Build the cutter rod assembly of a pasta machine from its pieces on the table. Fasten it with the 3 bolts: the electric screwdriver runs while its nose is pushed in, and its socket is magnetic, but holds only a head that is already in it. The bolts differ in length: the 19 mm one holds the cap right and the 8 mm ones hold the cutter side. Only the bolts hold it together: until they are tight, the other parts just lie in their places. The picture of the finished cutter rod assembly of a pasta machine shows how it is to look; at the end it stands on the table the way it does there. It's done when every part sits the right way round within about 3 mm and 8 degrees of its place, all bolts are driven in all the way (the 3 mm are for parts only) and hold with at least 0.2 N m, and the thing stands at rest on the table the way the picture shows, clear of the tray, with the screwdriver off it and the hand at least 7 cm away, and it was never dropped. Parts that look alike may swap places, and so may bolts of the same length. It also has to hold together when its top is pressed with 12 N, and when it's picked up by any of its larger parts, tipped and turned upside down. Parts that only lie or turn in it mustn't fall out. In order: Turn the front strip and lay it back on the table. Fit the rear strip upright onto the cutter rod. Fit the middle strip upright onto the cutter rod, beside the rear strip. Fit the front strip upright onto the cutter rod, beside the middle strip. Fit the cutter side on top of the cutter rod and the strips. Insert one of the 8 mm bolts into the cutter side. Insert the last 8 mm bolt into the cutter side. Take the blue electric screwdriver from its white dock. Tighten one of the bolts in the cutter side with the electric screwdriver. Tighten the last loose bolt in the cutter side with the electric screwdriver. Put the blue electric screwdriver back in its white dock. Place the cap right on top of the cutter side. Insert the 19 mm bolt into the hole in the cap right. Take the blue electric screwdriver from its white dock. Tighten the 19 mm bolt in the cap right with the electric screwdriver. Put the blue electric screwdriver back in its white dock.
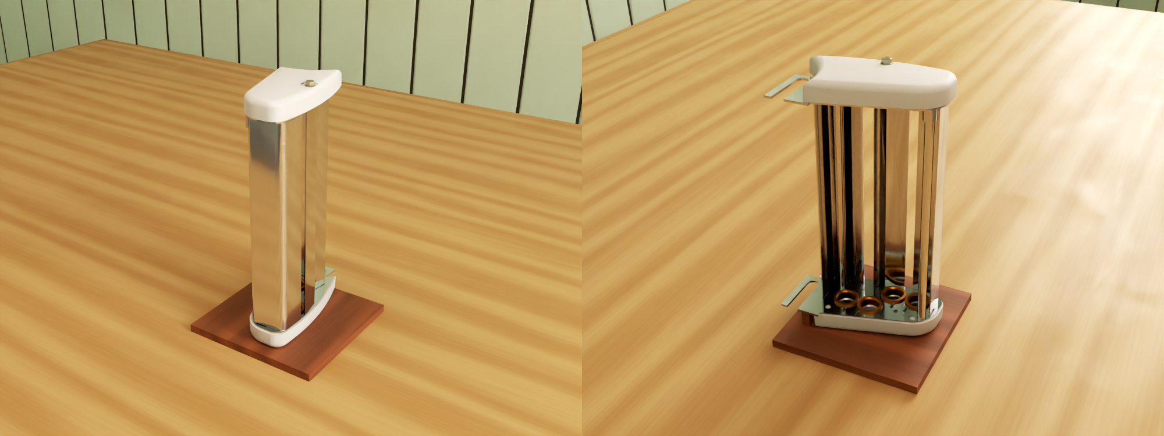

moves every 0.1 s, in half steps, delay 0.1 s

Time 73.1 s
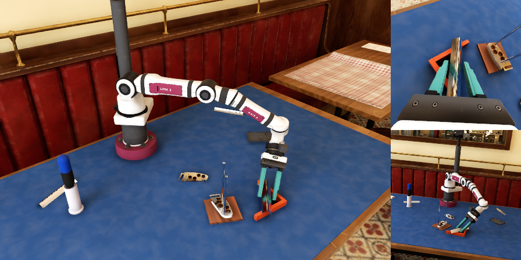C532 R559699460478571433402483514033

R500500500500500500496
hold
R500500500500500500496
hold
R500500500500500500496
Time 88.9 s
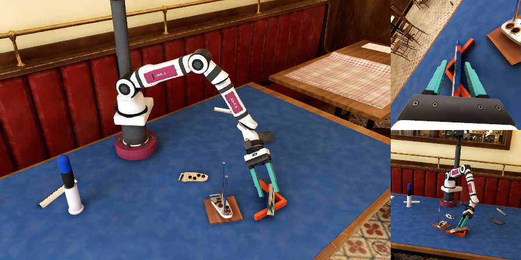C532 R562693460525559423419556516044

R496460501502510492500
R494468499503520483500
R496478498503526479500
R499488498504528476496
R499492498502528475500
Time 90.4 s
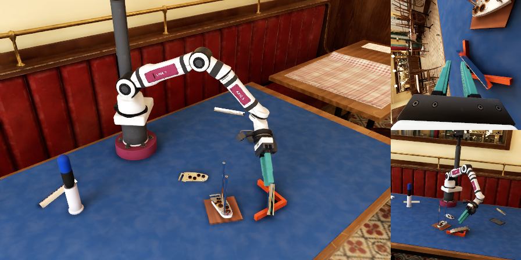C532 R561681458506555416487583554020

R499498498501528476496
R497498499501528473500
R497500499501528473496
R498500497502528475500
R498500497502528475500
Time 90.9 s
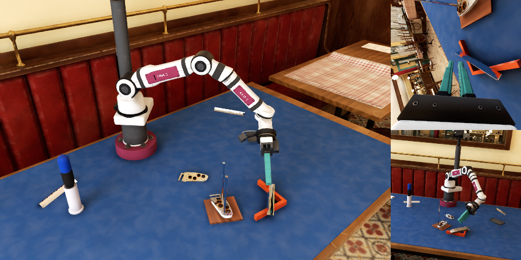C532 R561680457497555417521582554012

R499502498502528475500
R500504500502528475500
R499502498502528475500
R499502498502526475500
R500502500502526475500
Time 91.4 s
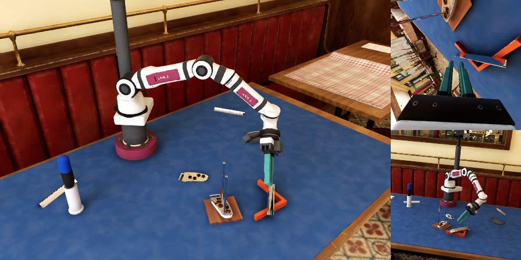C532 R560680457490558420552572546012

R500502500502528475500
R500500500502528475500
R501502502501528473500
R501502502501528473500
R501502502502528475500
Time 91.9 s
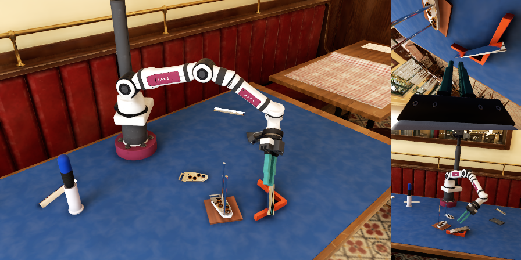C532 R559681457484563424577556531012

R503500501504528473500
R503500501504528473500
R503500501502528475500
R504502502502528475500
R503502501502528475500
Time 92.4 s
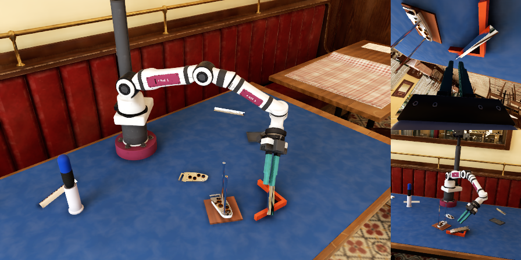C532 R560681457481569430593536510012

R503500501502528475500
R504502499502528475500
R504506499502526477500
R504518499501516487500
R503526501
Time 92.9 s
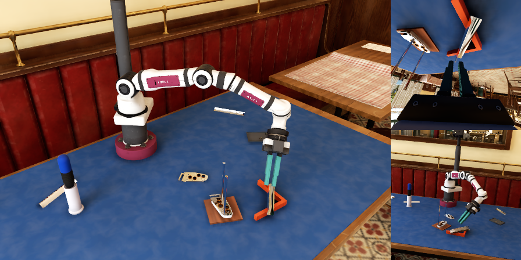C532 R560682457480574436598515487012

R500518500
hold
R500500500
hold
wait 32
R503506501
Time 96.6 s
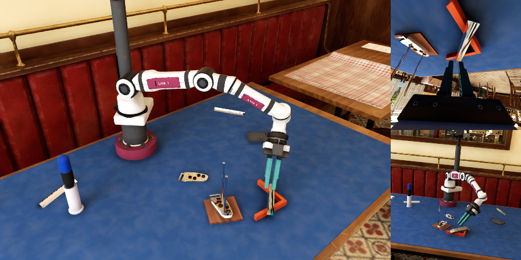C532 R560685457480574436598515487012

R506514501
R504518499
R502516499
R500516500
R498514501
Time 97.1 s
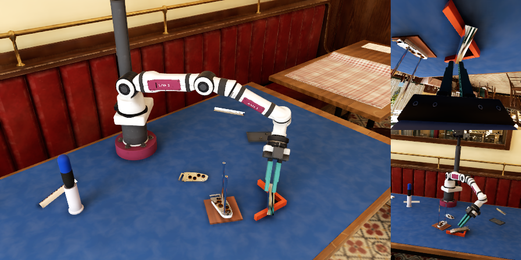C532 R561688457480574436598515487012

R498514501
R500512500
R500510500
hold
hold
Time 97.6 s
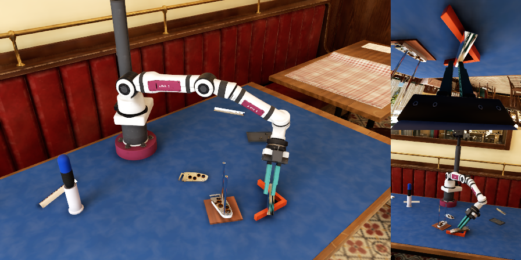C532 R560692457480574436598515487012

hold
hold
R500500500499500498488
hold
hold
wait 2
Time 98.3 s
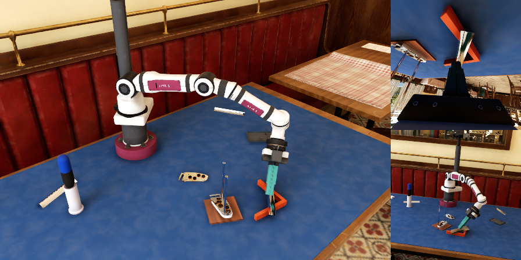C532 R560692457481574436598514487000

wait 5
R500498500
R500488500
R500478500
R500470500
R500470500
R500480500
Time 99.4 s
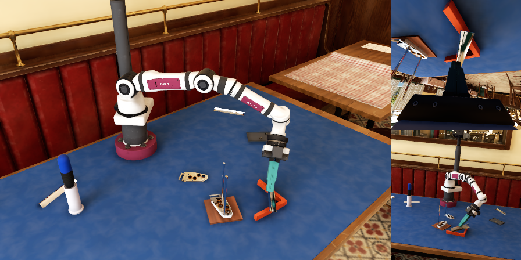C532 R560687457481574436598514487000

hold
hold
hold
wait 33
R499496503
R502490513501498502500
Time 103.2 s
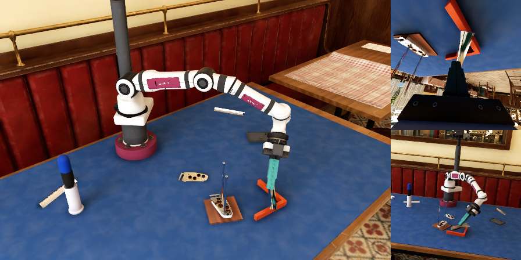C532 R560685457481574436598514487000

R504488531
R508496559501496502500
R509504583501492502500
R504508600499490503500
R497506605499492503500
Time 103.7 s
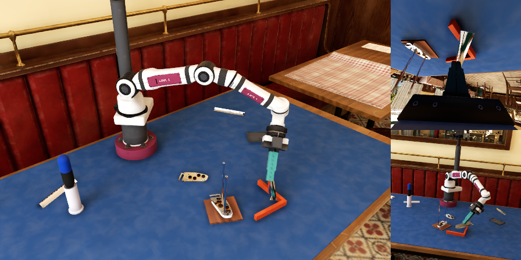C532 R562684468482574436598515490000

R490504609500492500500
R486504607500490500500
R484508604500490500500
R485512601502490499500
R482520600502490499500
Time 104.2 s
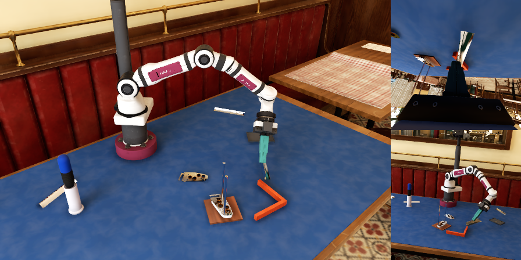C532 R560686495488573433599515499000

R482524589503490501500
R483526569503492501500
R487526547503494501500
R494526523
R498524508
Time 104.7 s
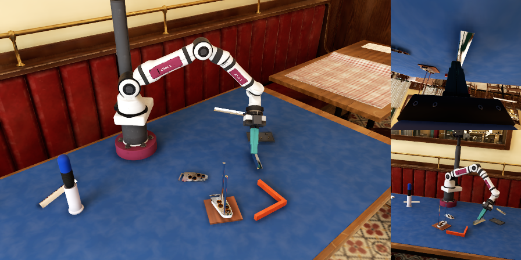C532 R556691515494574433599515508000

hold
hold
hold
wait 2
R502502499
R502506499
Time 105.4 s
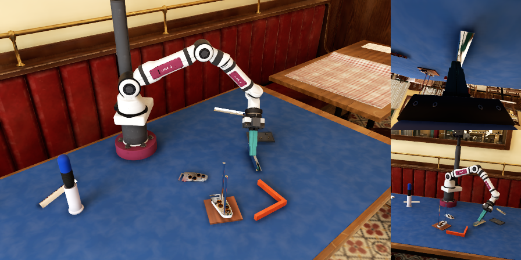C532 R556695516494574433599515508000

R502510499
R500510500
R500508500
hold
hold
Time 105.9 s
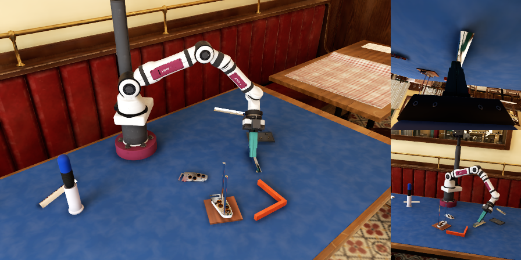C532 R557697516494574433599515508000

hold
hold
R500500500500500500514
R500500500500500500510
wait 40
R500492500
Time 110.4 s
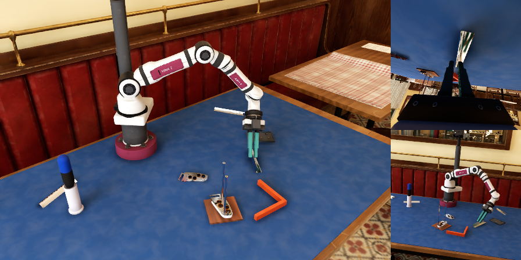C532 R557697516494574433599515508010

R500474500
R494456487503504501530
R482444462508510504500
R467440438510514508500
R453446428512518511500
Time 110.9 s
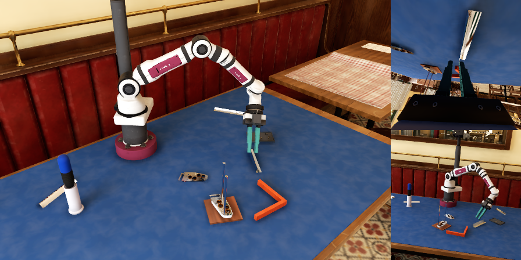C532 R554687511491577436599516504023

R442452423515520512500
R435458423516520513500
R429464425517520515500
R426468427519518514500
R422474429520518513500
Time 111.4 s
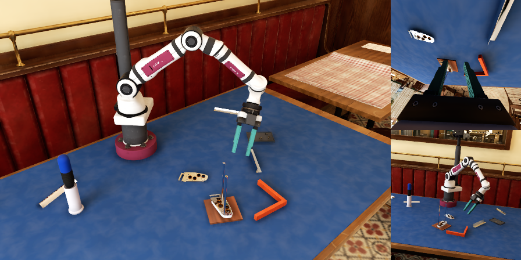C532 R538676492473583451596526492040

R419478431520518513500
R414480434522516512500
R409480435523516509500
R407484439524516508500
R408490443526514507500
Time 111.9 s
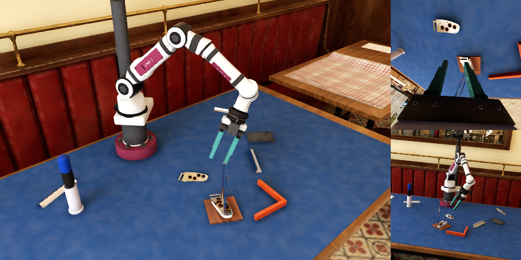C532 R516671475461588473592536485040

R407492446525514505500
R407492449523514502500
R407492449523512499500
R406492447522512497500
R407494446521512496500
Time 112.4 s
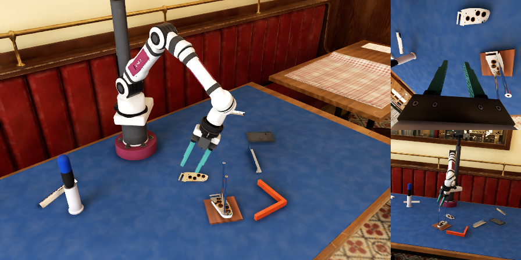C532 R492669462459591498590540483040

R407494446517510493500
R406496447516510492500
R405496450513510491500
R403498451511508491500
R403498451508508490500
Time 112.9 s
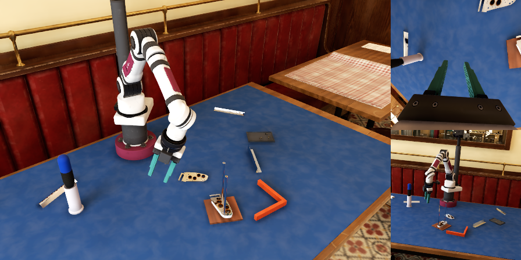C532 R468668449468593516591535480040

R403498451506508491500
R401498455504508492500
R397498460504508492500
R396498465503506493500
R395500471503506493500
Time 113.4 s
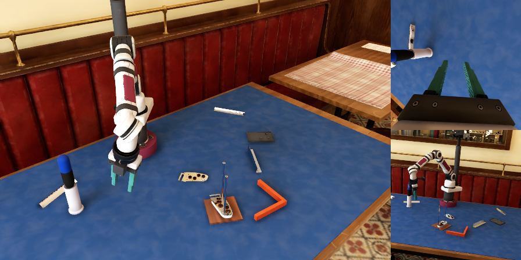C532 R443667439478595524593528475040

R394502476501508494500
R393502482501508494500
R391502490503508493500
R390506500503508493500
R392510511506508494500
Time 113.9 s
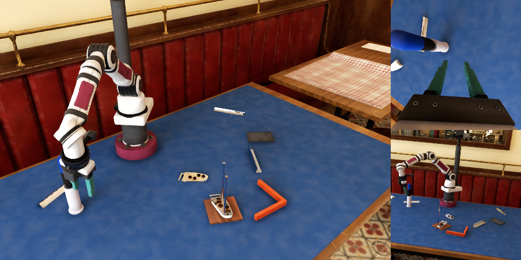C532 R418668435486595527593522469040

R393514523507508493500
R396520535509508492500
R404526546511510491500
R412528555514510488500
R421532566518510483500
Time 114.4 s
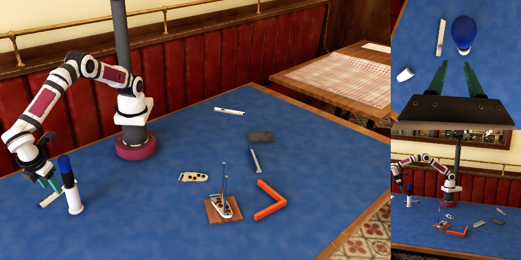C532 R390672443498594535591516462040

R436540578521510481500
R453546586522512479500
R473546590525512476500
R491544585524510475500
R506540575522508476500
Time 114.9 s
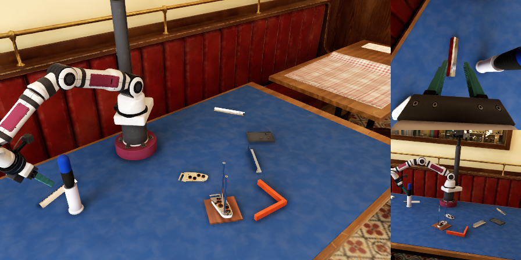C532 R378683465520584551589506455040

R511538557518506481500
R506536527
R500530507
hold
hold
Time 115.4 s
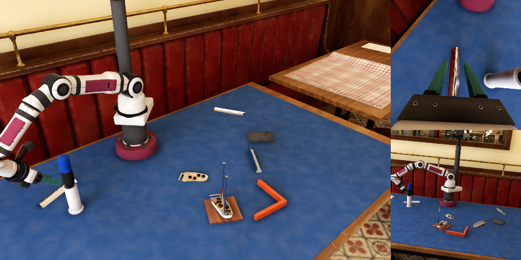C532 R379692474531575558588500452040

hold
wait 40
R500506500
R501524502500498500500
R501538502
R500534500500498500500
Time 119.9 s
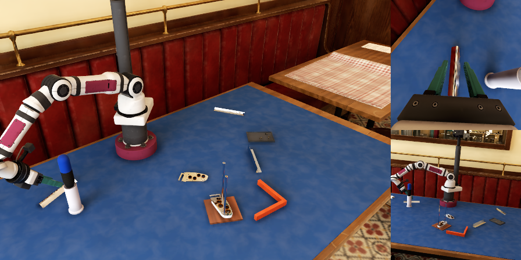C532 R379694474531575558588501453040

R500524500
R500520500
R500520500
R500516500
R500512500
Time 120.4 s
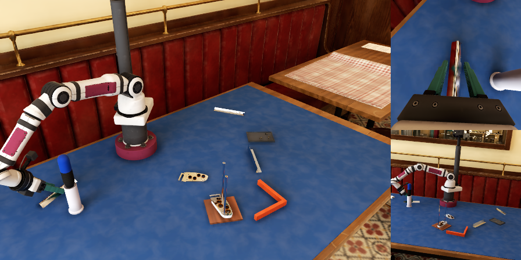C532 R380701474530575559589501454040

R500510500
R499510498
hold
hold
hold
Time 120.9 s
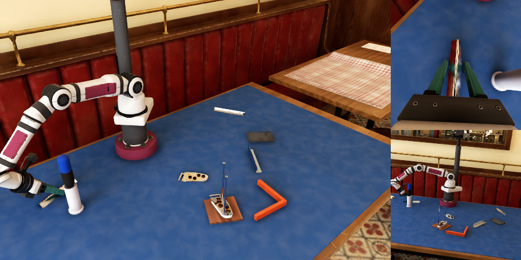C532 R380702474531575559589500454040

hold
hold
R500510500498500501496
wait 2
R500510500497500502505
R500510500498500501505
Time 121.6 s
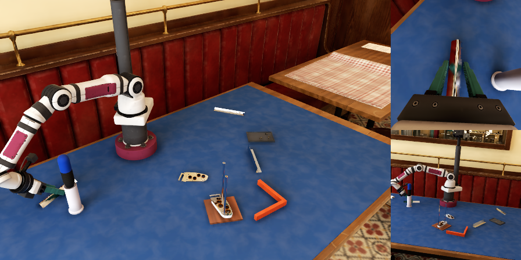C532 R380702474531575559589500453037

R497510499498500501505
R497510499498500501505
R498510501497500502505
hold
hold
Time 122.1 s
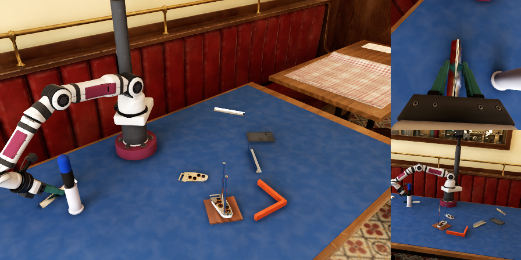C532 R380702474531575559588500453032

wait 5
R498504501
R498500501
R498494501
R500490500
R500488500
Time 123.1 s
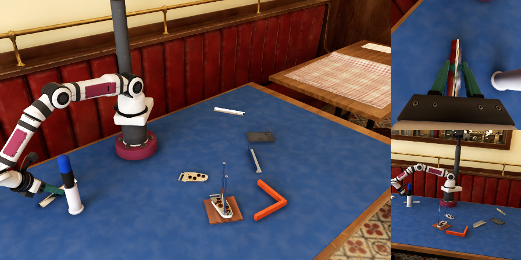C532 R380702474530576558588500453032

R500488500
hold
hold
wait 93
R500498500
R500490500
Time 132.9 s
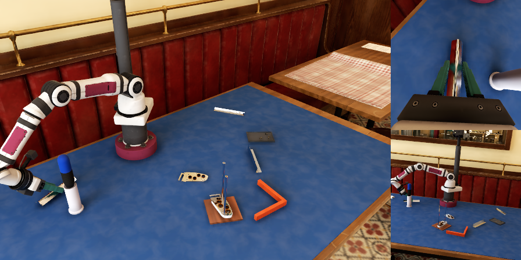C532 R380700474530576558588501453032

R499484496500496500500
R495482482497488502500
R491482468494476506500
R490484456491468508500
R491486451489464509500
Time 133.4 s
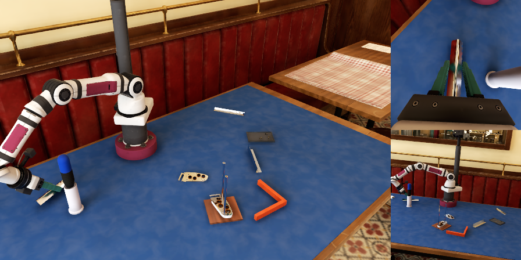C532 R379696471524577559592501461032

R494488447490464507500
R499488443490464507500
R505486442493462507500
R511482440493462507500
R515482440493462504500
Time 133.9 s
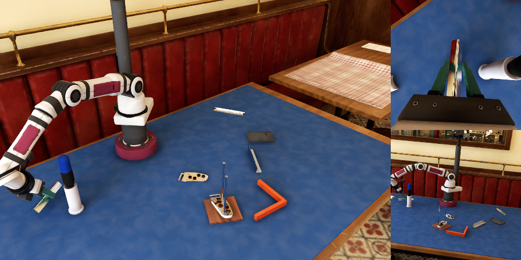C532 R378692457500583556600506492032

R522482438493462504500
R529482438494462506500
R534482439496462505500
R540484440497462502500
R545486442497462502500
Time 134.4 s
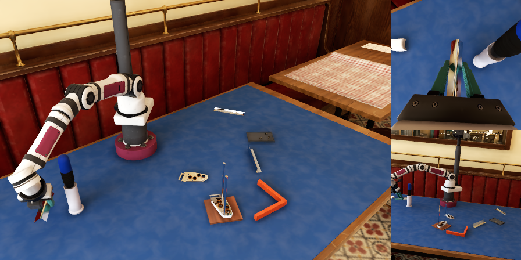C532 R384688441477584549596511526032

R551484443498462504500
R556484447498462504500
R559486452498464501500
R562488457500466500500
R567488461500468500500
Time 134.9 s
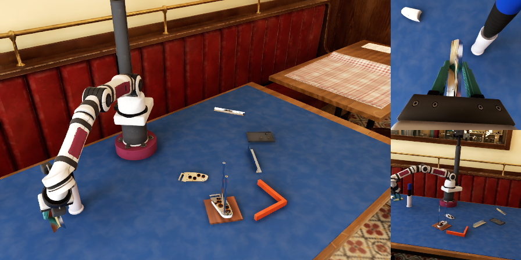C532 R398684426460584537582514556032

R569488462500468500500
R568486465500470500500
R571488470502472499500
R575492472502472499500
R576494474500472500500
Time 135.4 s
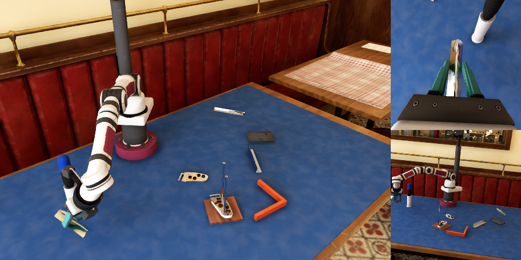C532 R416680417452584525563513576032

R577494478499472498500
R579490482501472497500
R580488483501474497500
R579488486501474497500
R579490489501474497500
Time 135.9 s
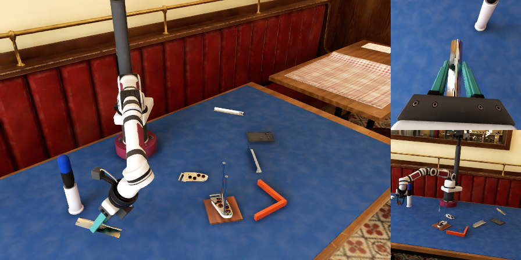C532 R436678411447584513542512590032

R579490489501474497500
R577490490499474498500
R578490492498474497500
R578490494498474497500
R579490496498474497500
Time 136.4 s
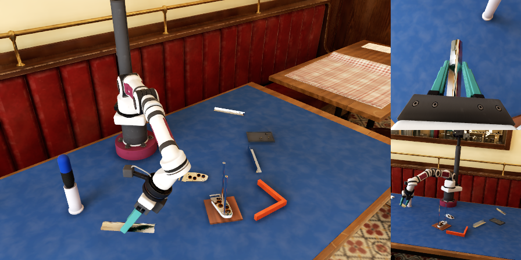C532 R457675409447585500520512597032

R580488498498472497500
R580488498498472497500
R581488499496472498500
R582488501496474498500
R583486503496472498500
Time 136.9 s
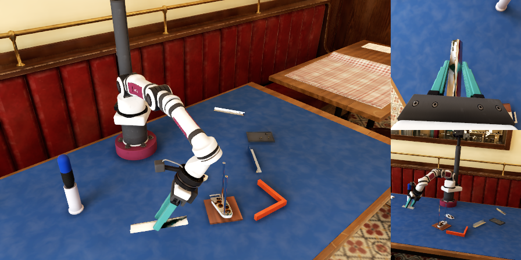C532 R477672409450586486497514599032

R580488505497472499500
R580488509496470501500
R578490513496470501500
R579490515494470499500
R579494518496472501500
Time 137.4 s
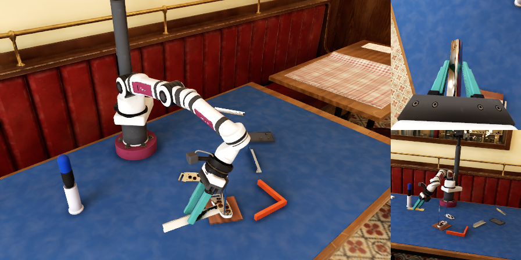C532 R498669411455585471472517594032

R580496519496470501500
R579500522497470502500
R577500526495470503500
R575502527495470503500
R572506529495470503500
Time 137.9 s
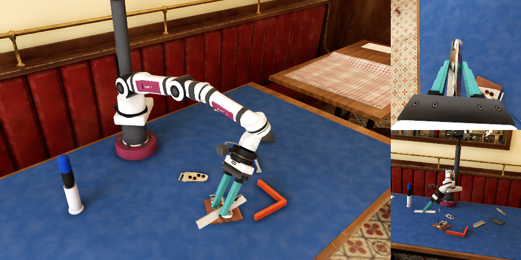C532 R516668416462583459450520584032

R570510533498470504500
R569512539499470506500
R566514543499472506500
R563518545497472507500
R560524547497472507500
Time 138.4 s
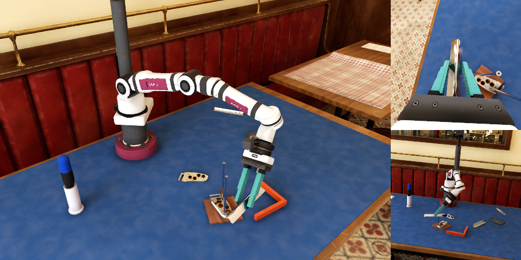C532 R535671425471580447429519568032

R557526551498472508500
R555526555500472507500
R551530555501474509500
R545534557501474509500
R538538559501474509500
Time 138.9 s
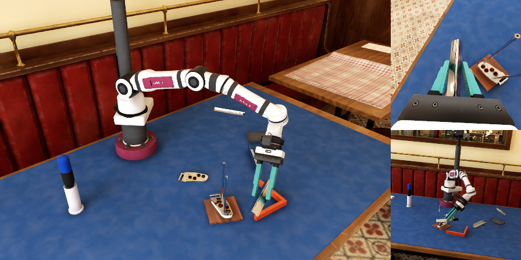C532 R551678439480577439412513546032

R532540560502476511500
R526544562502478511500
R521546561502478511500
R514542551502482511500
R507538536503486508500
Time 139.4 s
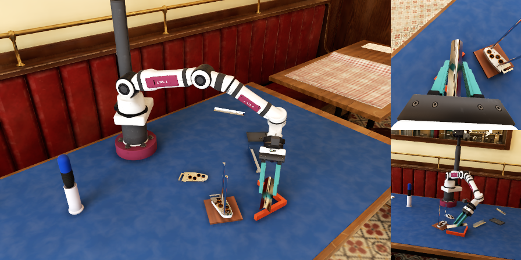C532 R559689455486575436404504526032

R502532521
R500526507
R500514500
hold
R500500500
